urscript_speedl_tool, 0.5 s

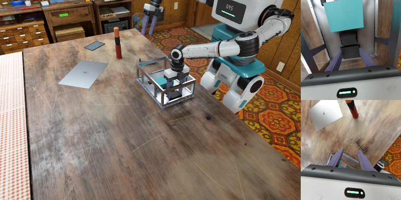R -21 524 1274, -28 95 -13, 65 29 70, 61. L 137 729 909, 0 100 0, 87 0 49, 67. Base. Camera 1522, 0 65 76, 100 0 0

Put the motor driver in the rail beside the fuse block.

speedl(in_tool([0.000, 0.000, 0.000, 0.00, 0.00, 0.00]), a=5) # right
rq_move(134) # right
speedl(in_tool([0.001, 0.001, 0.001, 0.01, 0.00, 0.00]), a=5) # left
rq_move(93) # left
set_base([0.000, 0.000, 0.000])
